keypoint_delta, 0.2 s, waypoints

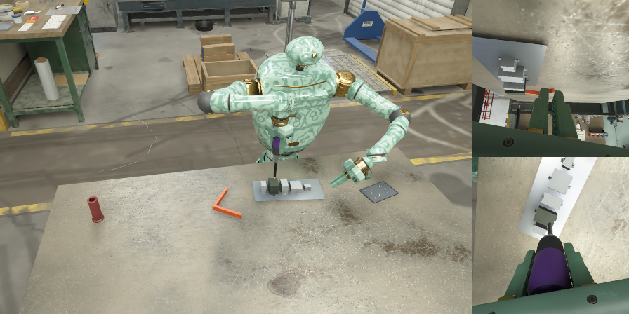R 178 838 1199, 0 100 0, 64 0 -77, 37. L 426 992 1158, -78 60 -17, 10 -16 -98, 7. Base. Camera 1090, 1 59 80, 100 -1 0

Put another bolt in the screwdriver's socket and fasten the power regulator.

R471514532514499491484500510 L539492514528533504533536513 B500500500
